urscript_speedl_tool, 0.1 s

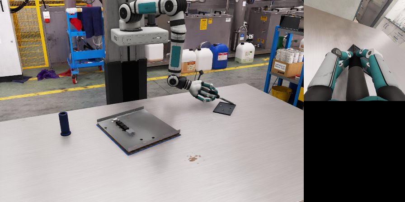R 362 593 1426, 93 32 -17, -31 43 -85, 22, tips 0 -19 146, 20 -7 146, 11 16 145, -10 15 146, -17 -5 146. Base. Camera 650, 0 40 91, 100 0 0

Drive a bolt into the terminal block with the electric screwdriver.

speedl(in_tool([0.011, -0.004, -0.065, 0.00, 0.00, 0.00]), a=5)
rq_move(217)
set_thumb([0.000, 0.000, 0.000])
set_index([0.000, 0.000, 0.000])
set_middle([0.000, 0.000, 0.000])
set_ring([0.000, 0.000, 0.000])
set_little([0.000, 0.000, 0.000])
set_base([0.000, 0.000, 0.00])
